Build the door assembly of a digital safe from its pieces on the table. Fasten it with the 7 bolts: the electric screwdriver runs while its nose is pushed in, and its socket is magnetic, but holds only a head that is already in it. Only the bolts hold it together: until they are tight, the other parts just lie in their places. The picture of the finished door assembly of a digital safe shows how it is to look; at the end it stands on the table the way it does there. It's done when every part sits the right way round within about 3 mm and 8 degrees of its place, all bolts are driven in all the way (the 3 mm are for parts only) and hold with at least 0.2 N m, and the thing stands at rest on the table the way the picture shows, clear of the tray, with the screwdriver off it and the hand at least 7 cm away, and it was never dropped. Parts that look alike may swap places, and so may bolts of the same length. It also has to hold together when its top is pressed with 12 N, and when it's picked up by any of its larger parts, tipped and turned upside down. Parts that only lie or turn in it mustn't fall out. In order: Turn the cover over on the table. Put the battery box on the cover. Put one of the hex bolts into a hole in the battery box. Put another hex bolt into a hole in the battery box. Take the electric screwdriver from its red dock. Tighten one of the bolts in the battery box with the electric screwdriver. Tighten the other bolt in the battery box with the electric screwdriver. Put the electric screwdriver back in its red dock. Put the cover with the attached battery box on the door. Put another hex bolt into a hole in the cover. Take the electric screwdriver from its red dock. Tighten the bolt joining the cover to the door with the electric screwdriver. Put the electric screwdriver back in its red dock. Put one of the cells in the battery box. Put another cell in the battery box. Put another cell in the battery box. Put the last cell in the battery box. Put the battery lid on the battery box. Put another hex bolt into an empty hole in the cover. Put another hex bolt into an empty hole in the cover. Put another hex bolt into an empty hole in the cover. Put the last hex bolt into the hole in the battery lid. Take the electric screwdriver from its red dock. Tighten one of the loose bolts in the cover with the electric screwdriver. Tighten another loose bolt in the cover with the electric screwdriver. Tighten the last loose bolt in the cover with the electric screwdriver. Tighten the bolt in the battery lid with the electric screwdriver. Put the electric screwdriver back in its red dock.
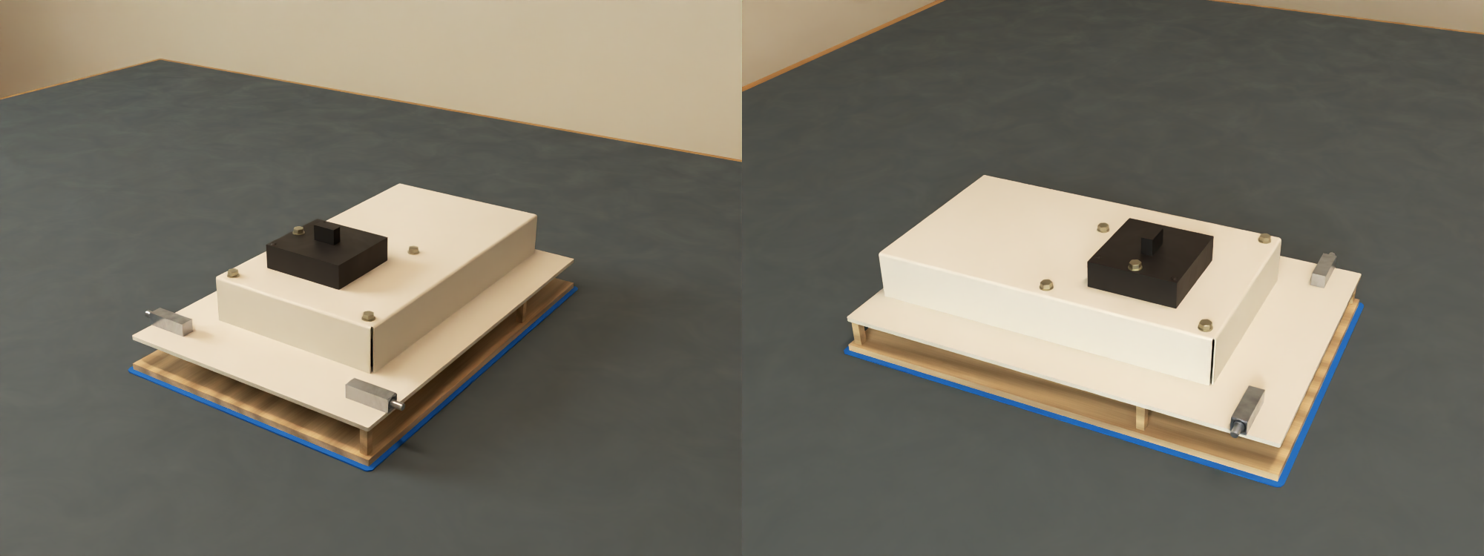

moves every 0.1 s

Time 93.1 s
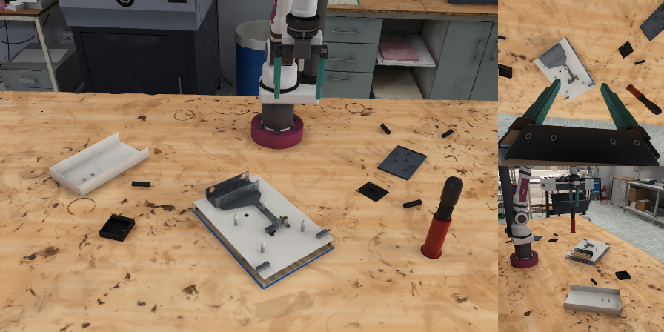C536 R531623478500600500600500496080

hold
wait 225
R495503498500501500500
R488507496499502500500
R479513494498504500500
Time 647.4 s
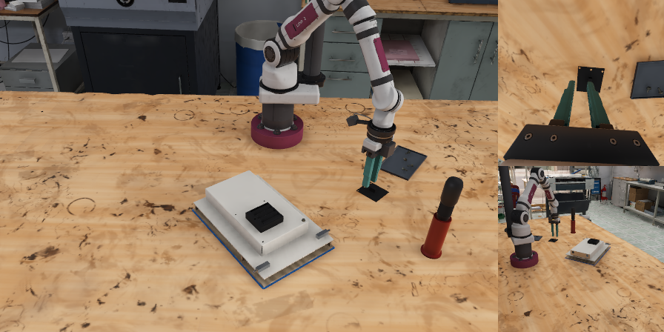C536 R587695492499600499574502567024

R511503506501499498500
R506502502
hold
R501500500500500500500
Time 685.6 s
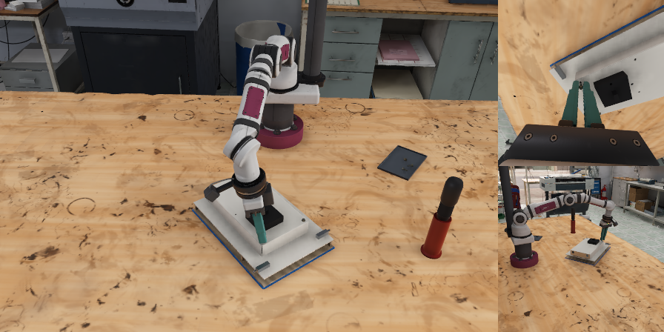C536 R513686432518598503495497600008

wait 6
R500500500
hold
R500499500
R499499500
hold
R498500500
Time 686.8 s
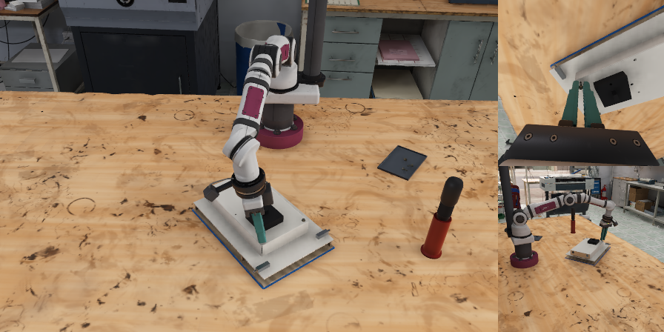C536 R512686432518598503495497600008

R498499500
R499500500
R500502500
R500503500
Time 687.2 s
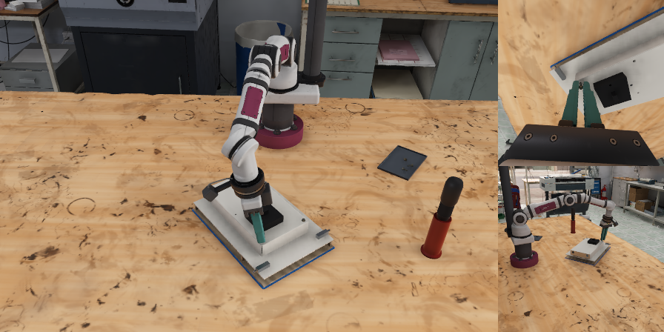C536 R512686432518598503495497600008

R500502500
R500502500
hold
hold
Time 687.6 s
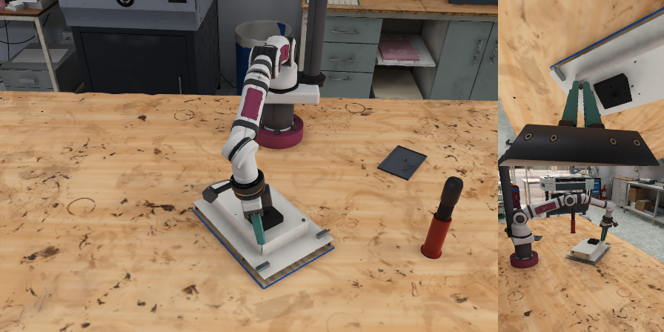C536 R512687432518598503495497600008

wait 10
R500501500
R500503500
R500503500
R500502500
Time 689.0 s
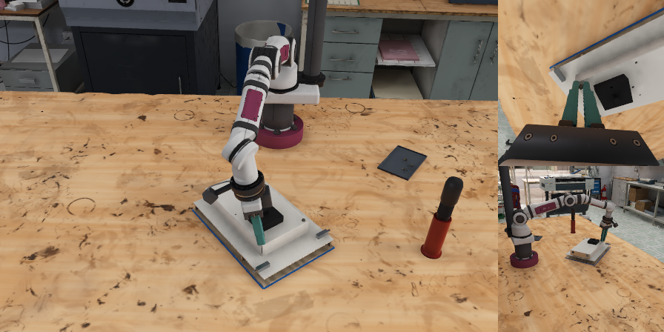C536 R512688432518598503495497600008

R500502500
R500502500
hold
R500502501500500501500
hold
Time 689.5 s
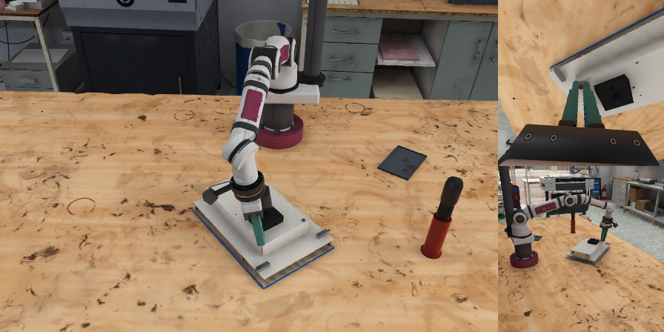C536 R512688432518598503495498600008

R500502501500500500500
hold
hold
R500502501500500500514
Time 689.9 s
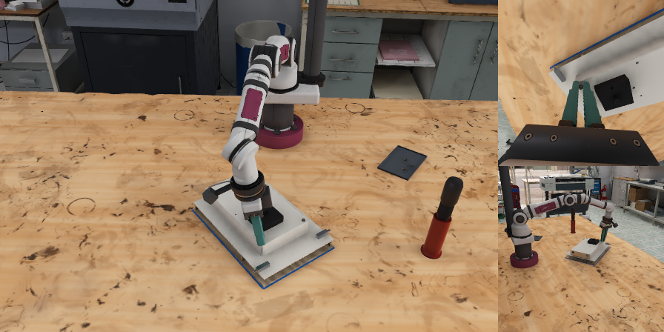C536 R512688432518598503495498600008

R500502501500500500507
R500502501501500501500
hold
hold
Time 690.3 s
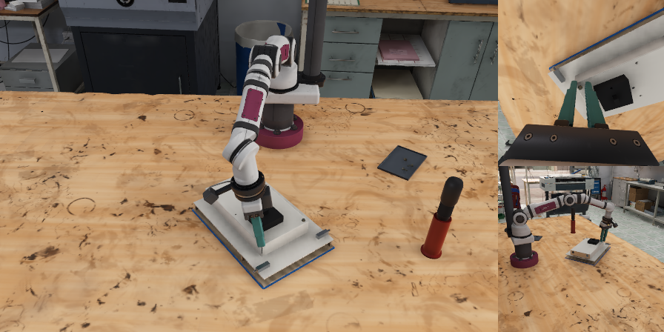C536 R512688432517598503495498600016

hold
hold
hold
hold
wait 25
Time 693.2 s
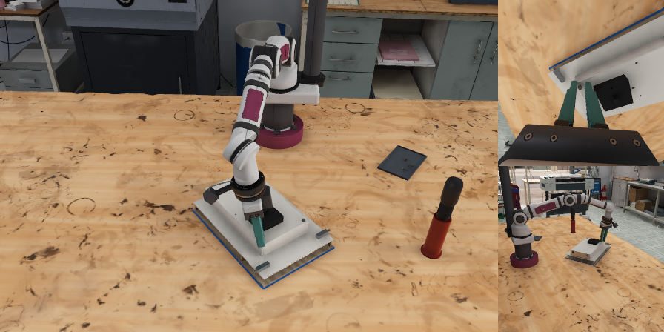C536 R512688432517598503495498600016

hold
hold
hold
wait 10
R500496499
